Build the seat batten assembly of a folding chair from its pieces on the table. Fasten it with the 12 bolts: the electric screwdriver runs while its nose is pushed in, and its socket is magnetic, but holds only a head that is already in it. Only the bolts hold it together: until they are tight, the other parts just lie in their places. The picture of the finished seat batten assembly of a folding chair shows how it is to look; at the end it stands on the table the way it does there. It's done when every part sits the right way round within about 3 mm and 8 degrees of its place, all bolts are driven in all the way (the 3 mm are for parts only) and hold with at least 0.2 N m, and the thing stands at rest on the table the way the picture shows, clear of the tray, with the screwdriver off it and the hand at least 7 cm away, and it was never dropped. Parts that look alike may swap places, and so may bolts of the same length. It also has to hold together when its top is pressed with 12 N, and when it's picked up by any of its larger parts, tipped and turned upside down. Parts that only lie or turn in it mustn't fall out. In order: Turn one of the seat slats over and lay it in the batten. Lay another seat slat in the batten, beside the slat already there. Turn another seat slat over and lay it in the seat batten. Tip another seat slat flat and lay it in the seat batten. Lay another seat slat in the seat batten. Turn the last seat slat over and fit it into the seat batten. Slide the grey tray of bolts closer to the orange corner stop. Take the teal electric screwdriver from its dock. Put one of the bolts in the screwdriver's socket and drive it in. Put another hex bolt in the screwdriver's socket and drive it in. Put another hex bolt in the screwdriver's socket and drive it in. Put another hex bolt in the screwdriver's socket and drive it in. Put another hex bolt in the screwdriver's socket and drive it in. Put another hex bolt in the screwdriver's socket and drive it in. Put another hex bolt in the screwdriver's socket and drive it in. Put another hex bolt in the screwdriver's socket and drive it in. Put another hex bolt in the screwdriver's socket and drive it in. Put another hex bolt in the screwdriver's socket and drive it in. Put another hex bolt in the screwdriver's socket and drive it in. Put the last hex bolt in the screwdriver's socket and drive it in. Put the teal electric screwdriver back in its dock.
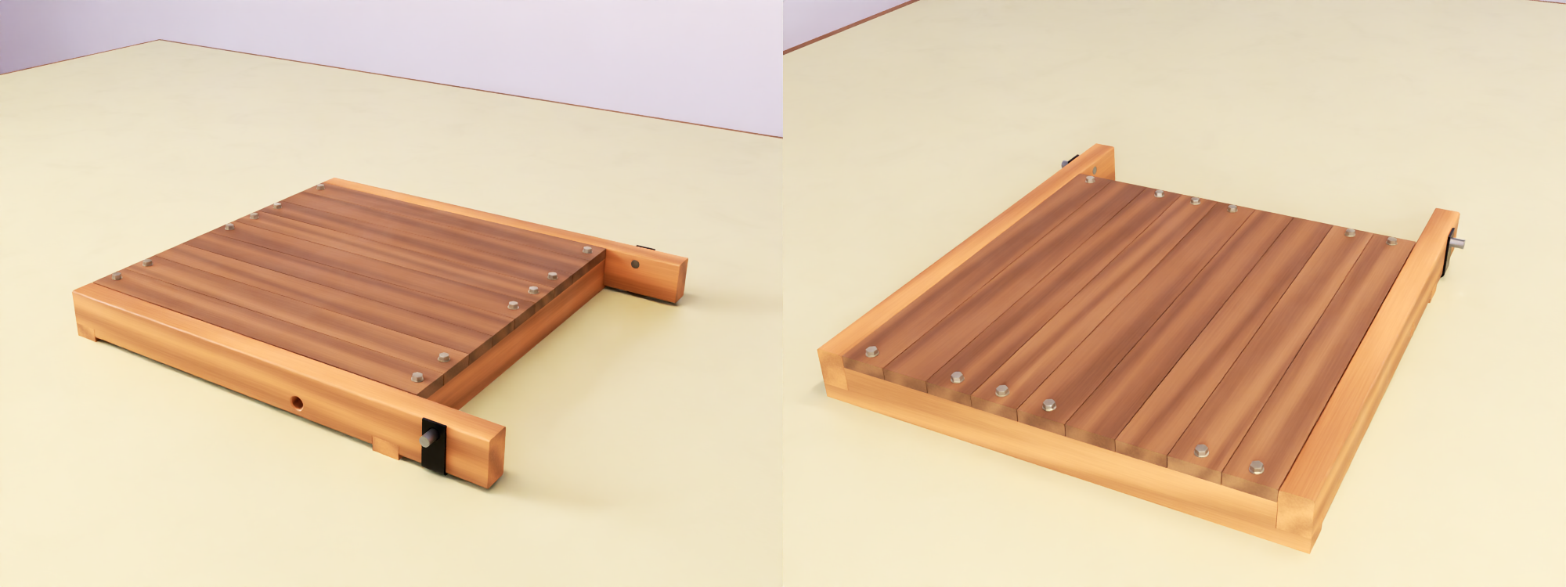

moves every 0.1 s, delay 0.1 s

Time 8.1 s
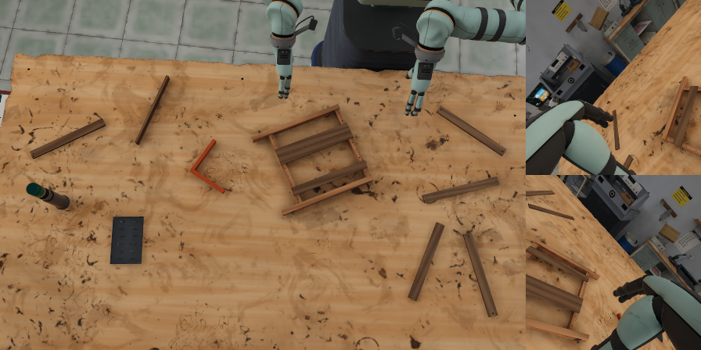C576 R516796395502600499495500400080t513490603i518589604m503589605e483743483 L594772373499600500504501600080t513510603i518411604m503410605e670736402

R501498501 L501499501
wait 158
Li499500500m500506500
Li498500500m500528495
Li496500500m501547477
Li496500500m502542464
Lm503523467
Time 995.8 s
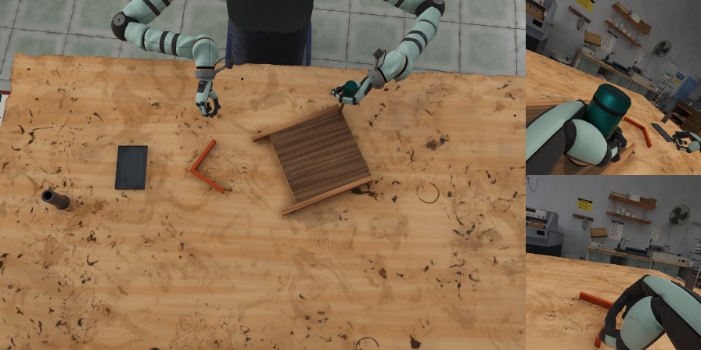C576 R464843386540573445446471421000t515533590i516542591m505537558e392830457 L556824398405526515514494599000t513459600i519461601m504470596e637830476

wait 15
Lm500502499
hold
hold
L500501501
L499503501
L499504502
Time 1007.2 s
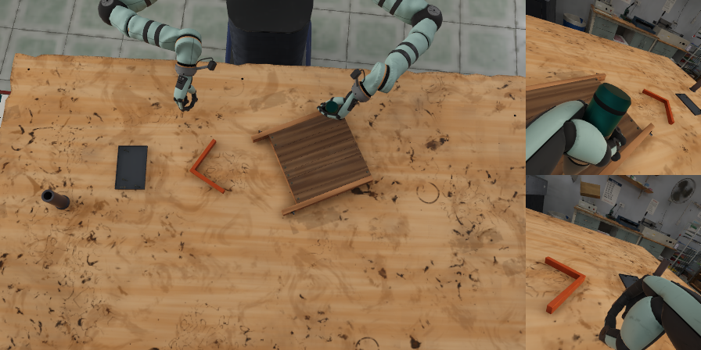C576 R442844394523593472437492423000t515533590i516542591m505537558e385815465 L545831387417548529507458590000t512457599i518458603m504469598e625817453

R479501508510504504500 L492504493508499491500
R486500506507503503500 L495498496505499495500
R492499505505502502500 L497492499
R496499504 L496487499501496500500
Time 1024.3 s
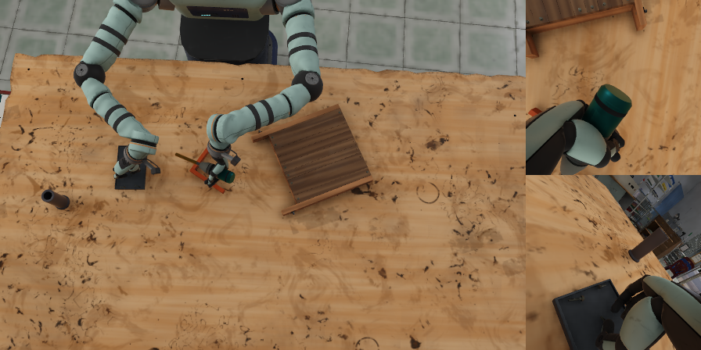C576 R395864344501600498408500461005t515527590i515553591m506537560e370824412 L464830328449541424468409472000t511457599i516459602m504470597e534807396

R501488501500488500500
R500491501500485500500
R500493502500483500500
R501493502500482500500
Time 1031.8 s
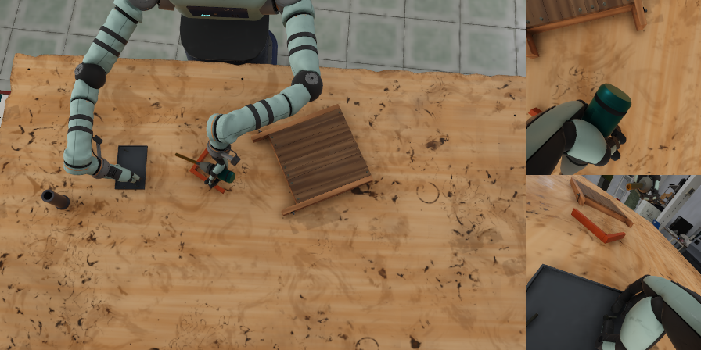C576 R395868343511597520590499455006t515526590i515553591m506537562e367833416 L463830328449541424468409472000t512455598i518456603m504469598e534807396

Ri501495500 Li499514493m500501500
Rt500503500i501495500
Ri500495500 Li498512494
Rt500503500i500495500 Li498509496
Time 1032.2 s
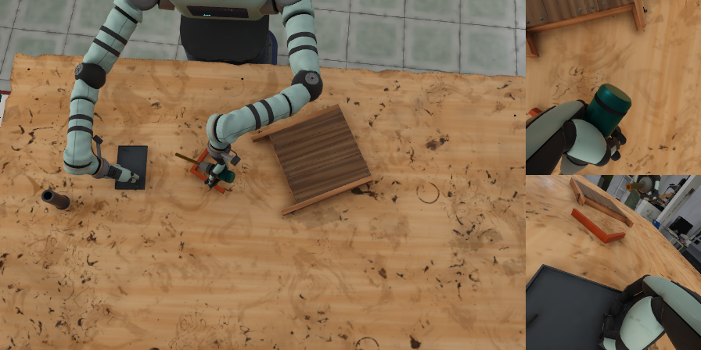C576 R395868343511597520590499455000t515530590i516547592m506537562e367833416 L463830328449541424468409472000t513455598i520458603m504468599e534807396

Li497506498m500502499
R501498502t499503500 Li496503499m500503498
Rt500500499i501499499 Lt505488493i496507497
R501497501t500500499i500498498m500500498 Lt505488494i497510496
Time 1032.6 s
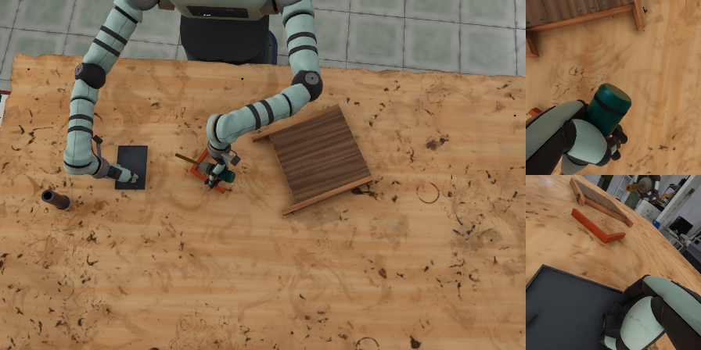C576 R395868343511597520590499455000t515532591i516544592m506537562e367833416 L464830328449541424468409472000t513455598i520456604m504468599e534807396

Rt500501499i500497498m500500497 Lt505489494i497511495
R500496502i500498499
R500495502m500500498 Li497509496
R501494502 Li497510495
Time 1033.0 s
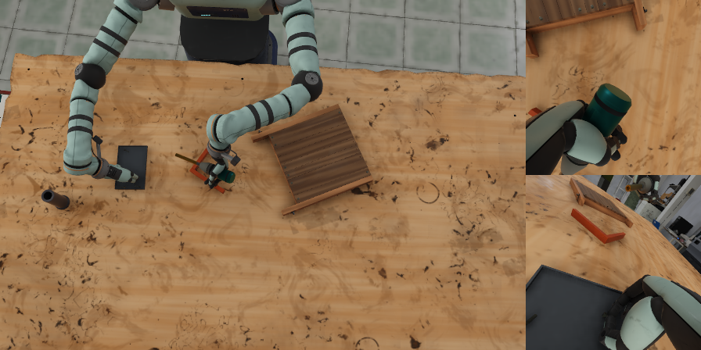C576 R394868343511597520590499455000t515532590i516543591m506537559e367833416 L464830328449541424468409472000t513455598i520457603m504468599e534807396

R501494502
Li496508496
hold
Li497509496
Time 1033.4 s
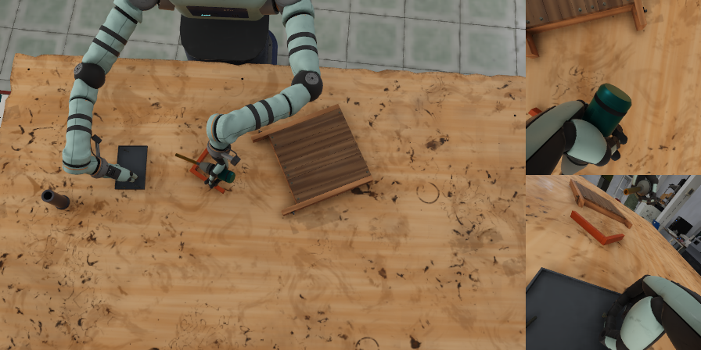C576 R394867343511597519590499455000t515532590i516543591m506537559e367832416 L464830328449541424468409472000t513455598i519457603m504468598e534807396

Lt506489495i498512495
hold
Li496508496
Li496505498
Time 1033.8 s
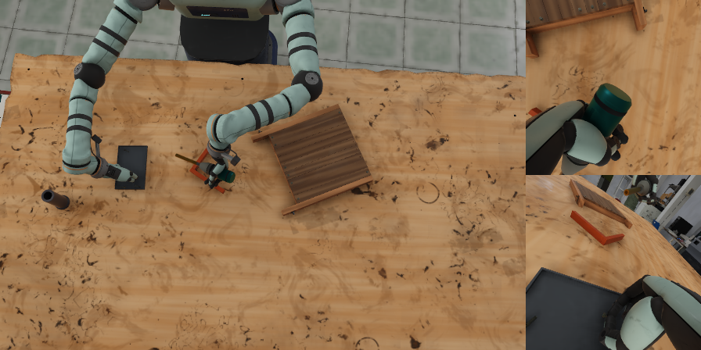C576 R394867343511597520590499455000t515532590i516543591m506537559e367832416 L463830328449541424468409472000t514455598i522459603m504469598e534807396

Li496508496
Li497511494
hold
Li497509496
Rt501502499 Li496507497
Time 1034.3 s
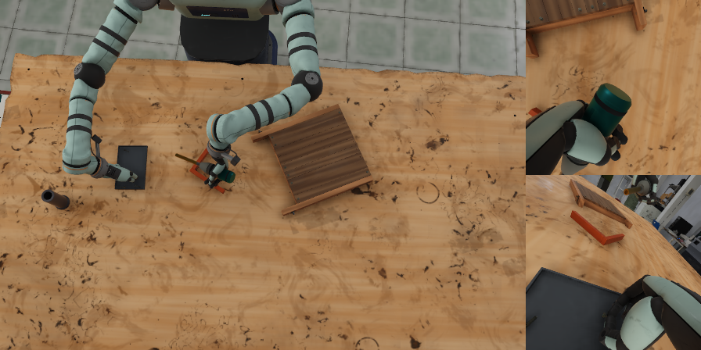C576 R394867343511597520590499455000t515532590i516543591m506537559e367832416 L463830328449541424468409472000t514455598i521459602m504468598e534807396

hold
Li496509496
Li497512494
R501496502 Lt506489494
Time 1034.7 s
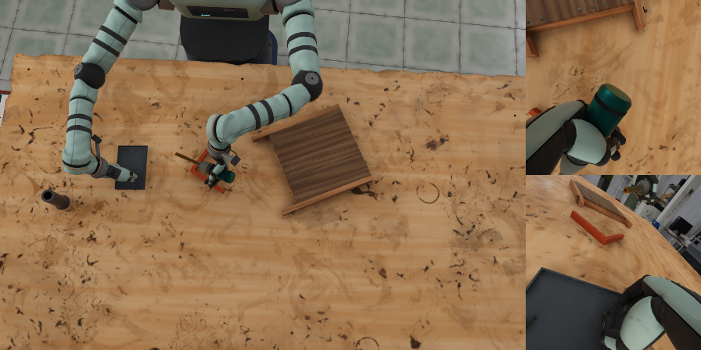C576 R394867343511597520590499455000t515532590i516543591m506537559e367832416 L463830328449541424468409472000t512455599i519458603m504469598e534807396

R501493502
R501487502 Li496507497m499503498
R501482503500501500500 Li496505498
R503479504501503499500 Lt504490495i496507497m499504497
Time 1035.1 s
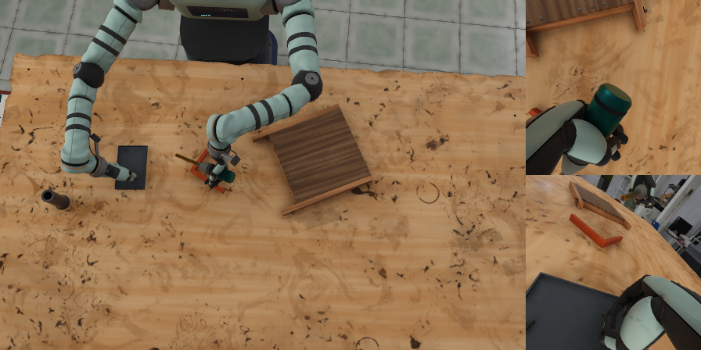C576 R394862343511597520589499455000t515532590i516543591m506537559e366831416 L463830328449541424468409472000t514455598i521458603m504469598e534807396

R504478504502506498500 Li496510495
R506481504502510497500
R507486505503513495500 Li497511494
R507490506503516494500 Li498513494m500503499
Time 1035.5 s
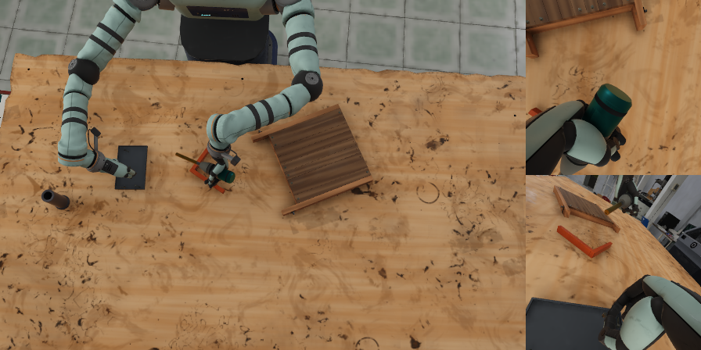C576 R397855345519596521582497443000t515532590i516543591m506537559e362829418 L464830328449541424468409472000t512456599i517458603m504469597e534807396

R507493506503517494500 Li499513493m500502499
R508493506504517494500 Lt507488494i499512494
R508493506504518494500 Li498511495
R508494506503518494500 Li498510495
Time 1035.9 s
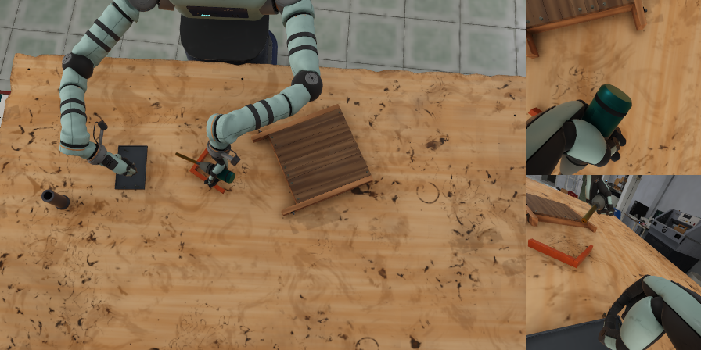C576 R401852347534592519560494420000t515532590i516543591m506537559e356831425 L463830328449541424468409472000t513456599i519459603m504469598e534807396

R509494506503517494500
R509493507504517494500 Li497509496
R509494507504517494500 Li496506498
R508494506503517494500
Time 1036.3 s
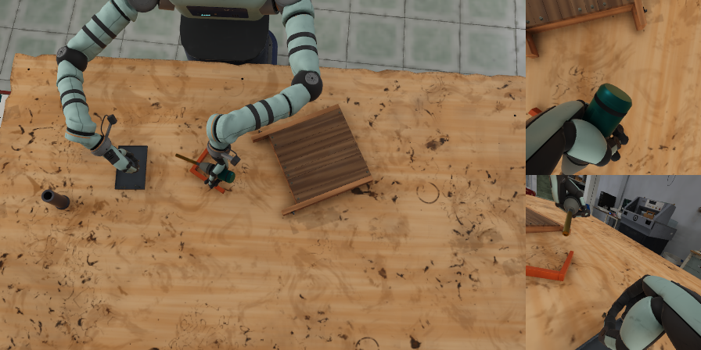C576 R404850349545588514539495408000t515532590i516543591m506537559e351832430 L463830328449541424468409472000t514455598i521459603m504469598e534807396

R508494506504518494500 Lt504489495i496508496
R509494507504518494500 Li496512494
R509493507503517494500
R509494507503517494500i500499500 Li496509495
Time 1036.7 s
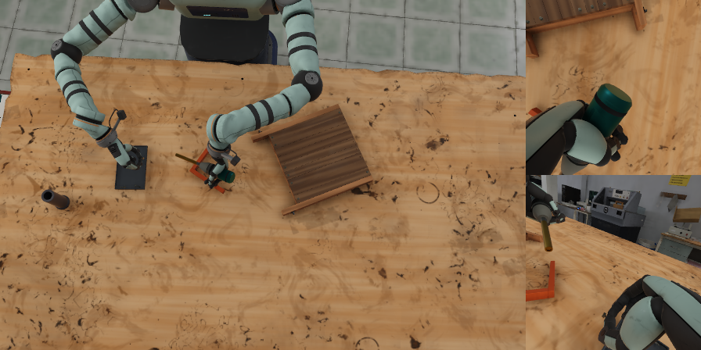C576 R408848351555583505512497401000t515532590i516543591m506537559e347830435 L463830328449541424468409472000t514456599i522459603m504469598e534807396

R509495507504517494500 Li495507496
R509494507504518494500
R510493507504518494500 Li496509496
R510493507504517494500 Li497512494
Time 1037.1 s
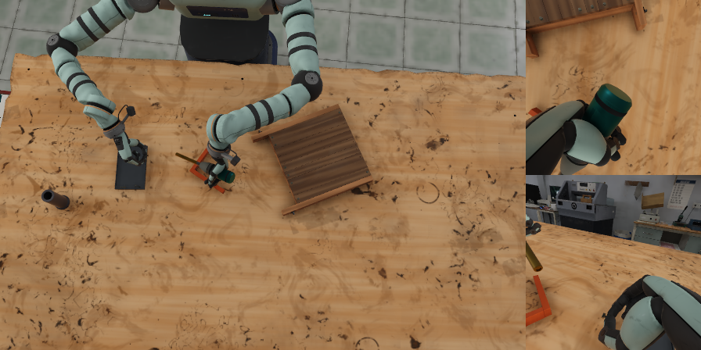C576 R413846354563578494485504401000t515532590i516543592m506537559e345827437 L463830328449541424468409472000t512455599i519458603m504469598e534807396

R509493507504517495500 Lm500502499
R508494506503515496500
R507495505502512496500 Li496509496
R505496504502509497500
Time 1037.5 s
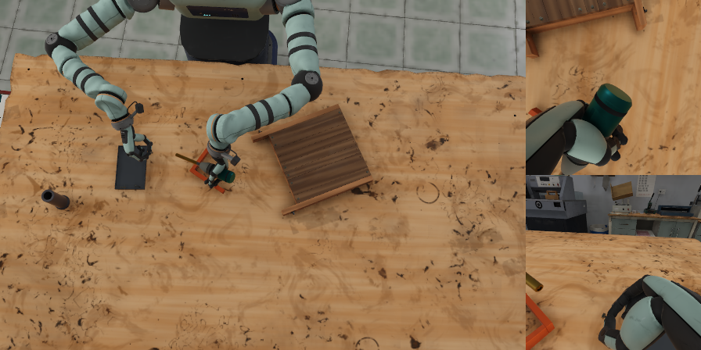C576 R416844356565574482464510407000t515532590i516543592m506537559e345826436 L463830328449541424468409472000t513455599i520459602m504469598e534807396

R503497503501505498500i500498499 Li497511495
R502498502501502499500 Li499514493
hold
Li499513493
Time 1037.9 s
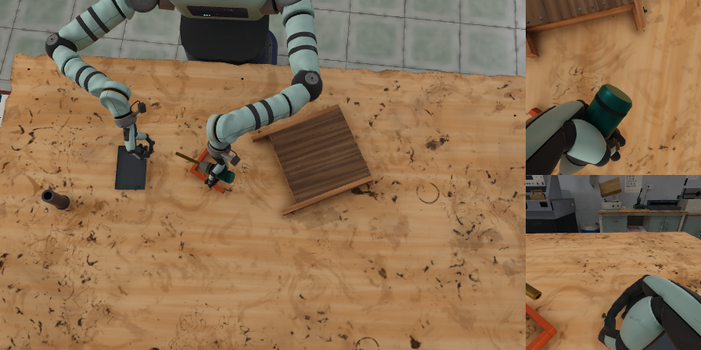C576 R417844356566573480459513410000t515532590i516543592m506537559e345826436 L463830328449541424468409472000t512456599i518459602m504469598e534807396

Li498512494
Li498511494
hold
Li497509495
hold
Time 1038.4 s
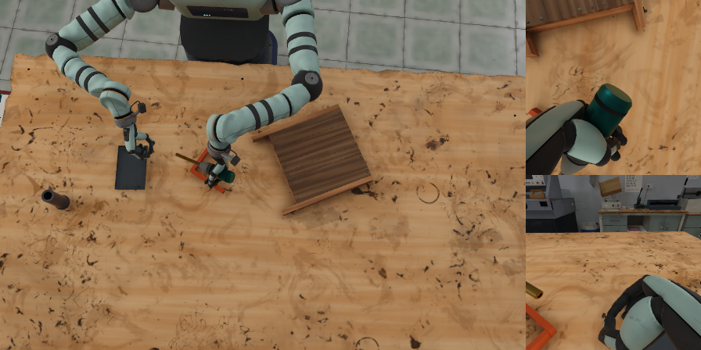C576 R417844356566573481459513409000t515532590i516543592m506537559e345826436 L463830328449541424468409472000t513456599i519459602m504469598e534807396

hold
Li497510495
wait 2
Li496509496
Li496508496
Rt500502500 Li496509496
Li497511495
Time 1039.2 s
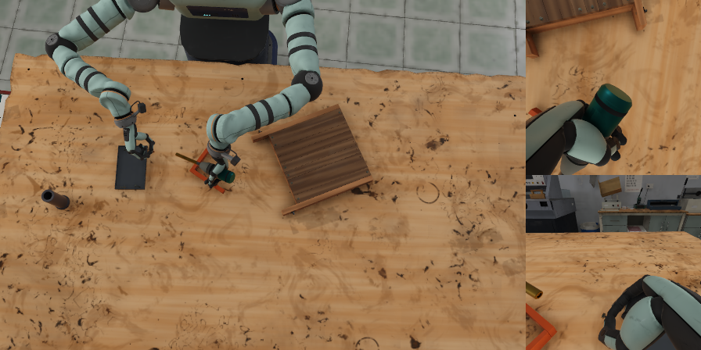C576 R417844356566573481459513409000t515532590i516543592m506537559e345826436 L463830328449541424468409472000t512456599i518459602m504469598e534807396

Li498512493
Li499513493
Li498511494
Li497509495
Li498510495
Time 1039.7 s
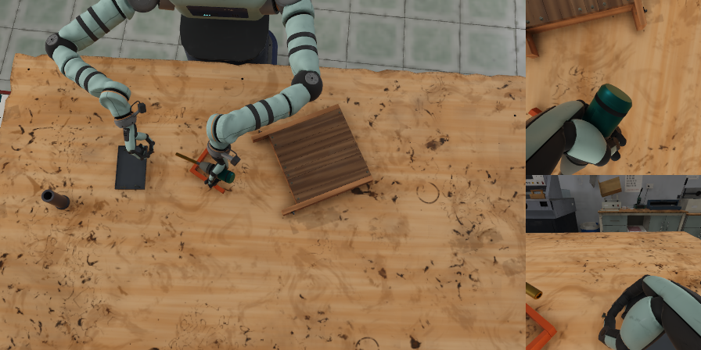C576 R417844356566573481459513409000t515532590i516543592m506537559e345826436 L463830328449541424468409472000t512456599i518460602m504469598e534807396

Li497509496
Li496506497
Li496507497
Li496508496
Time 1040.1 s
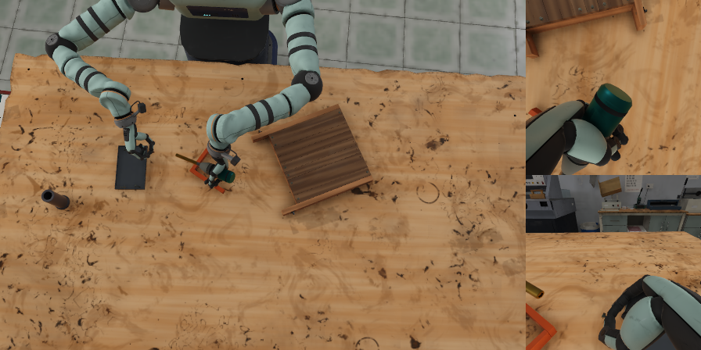C576 R417844356566573481459513409000t515532590i516543592m506537559e345826436 L463830328449541424468409472000t513455599i520459602m504469598e534807396

Li497510495
hold
hold
Li500512493
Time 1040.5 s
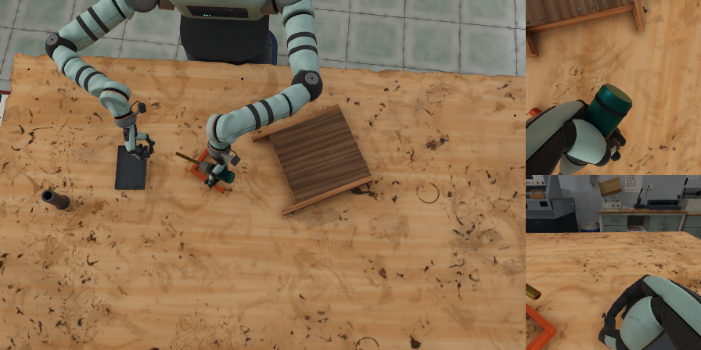C576 R417844356566573481459513409000t515532590i516543592m506537559e345826436 L463830328449541424468409472000t510456599i516459602m504469597e534807396

hold
Lt508488494i500512494
Li499510495
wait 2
Li498510495
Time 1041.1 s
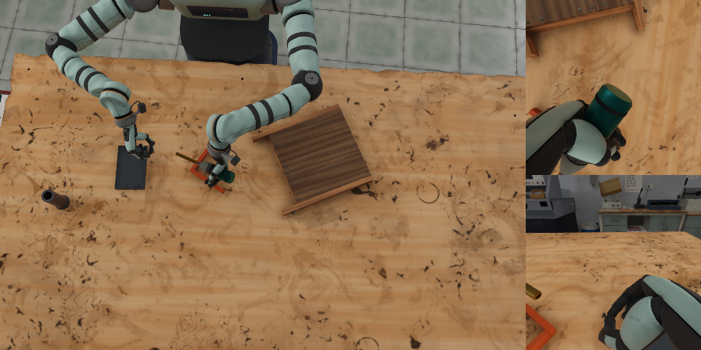C576 R417844356566573481459513409000t515532590i516543592m506537559e345826436 L463830328449541424468409472000t513455599i519460602m504469598e534807396

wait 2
Li497509496m499503498
hold
Li497508496
hold
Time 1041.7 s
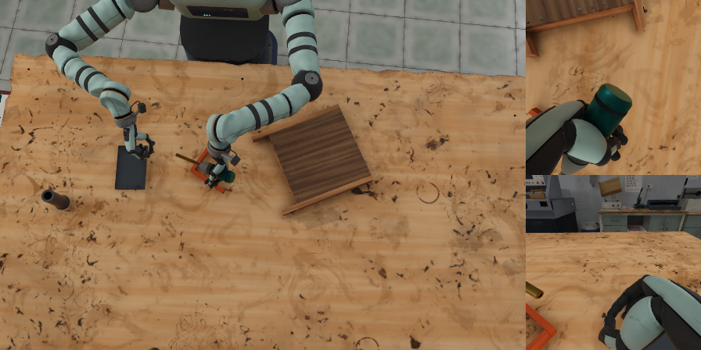C576 R417844356566573481459513409000t515532590i516543592m506537559e345826436 L463830328449541424468409472000t514455599i521460602m504469598e534807396

Li495507497
Lt504489495
R502498502499500500500 Li496509496m500503498
R505497502498501501500 Lt506489494i498512494m500503499
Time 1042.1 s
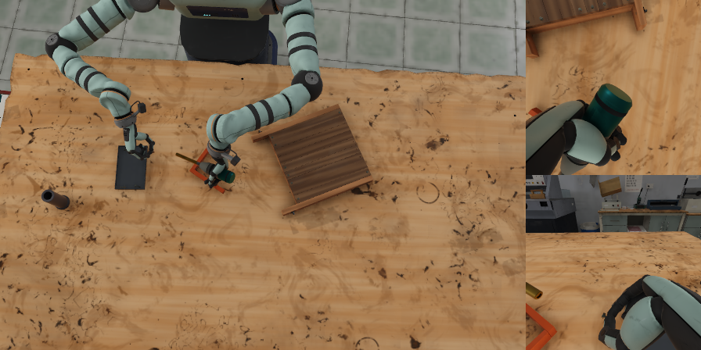C576 R417844356566573480459512409000t515532590i516543592m506537559e345826436 L463830328449541424468409472000t512456599i518458603m504469597e534807396

R509495501496503503500 Lm500502499
R517492500493504504500
R523490500490506505500
R524490500489507506500
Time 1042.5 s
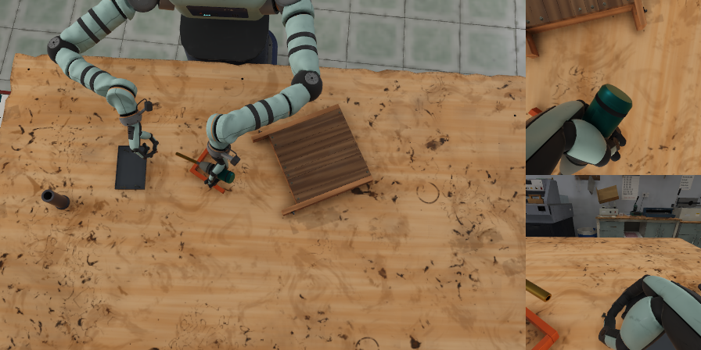C576 R422843355561574471455503411000t515532590i516543592m506537559e349827431 L463830328449541424468409472000t512456599i518459602m504469597e534807396

R523490500489506506500
R518492500491505504500t500501499
R512494501494503502500
R506496501
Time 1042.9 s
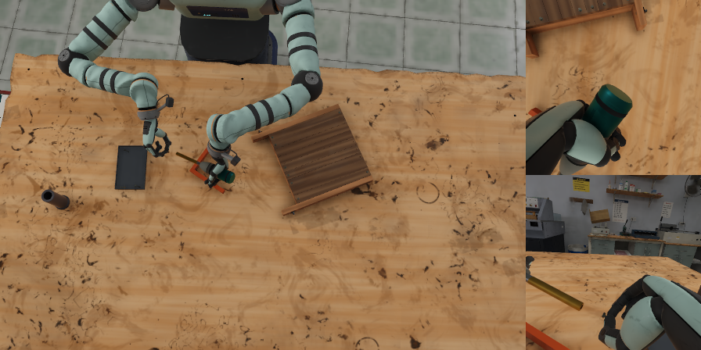C576 R430839354553573456448487416000t515532590i516542592m506537559e356831424 L464830328449541424468409472000t512456599i518460602m504469597e534807396

Rt500502499
hold
hold
hold
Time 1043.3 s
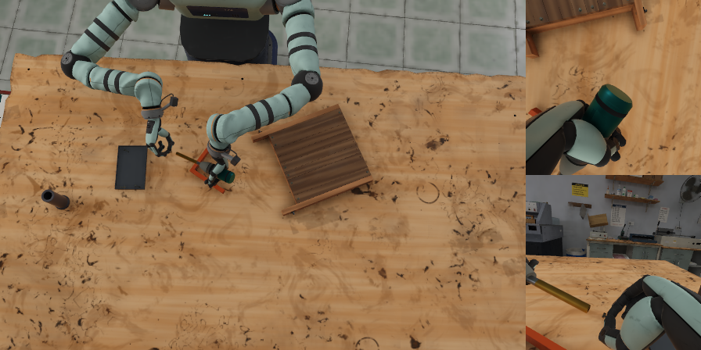C576 R431839354552572455447486416000t515532590i516542592m506537559e356831424 L464830328449541424468409472000t512456599i518460602m504469597e534807396

hold
hold
hold
hold
hold
R501498502
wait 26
Lt507488494
R502498501
R505496500
R508494499 Lm500502500
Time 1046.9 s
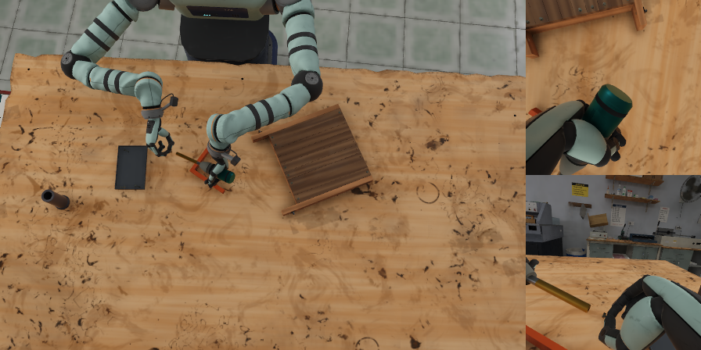C576 R431839354552572455447486416000t515532590i516542592m506537559e357831423 L464830328449541424468409472000t512456599i518460602m504469597e534807396

R509494499
R508495499
R506495500
hold
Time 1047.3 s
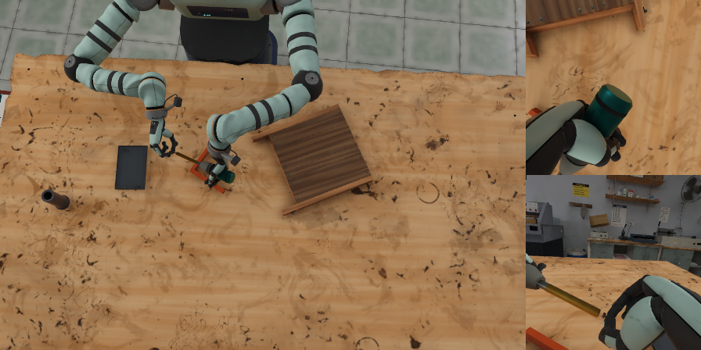C576 R435837353552572455447486416000t515532590i516542592m506537559e360830421 L464830328449541424468409472000t512456599i518460602m504469598e534807396

R502498501 Lm500502499
R502499500
hold
R501500501
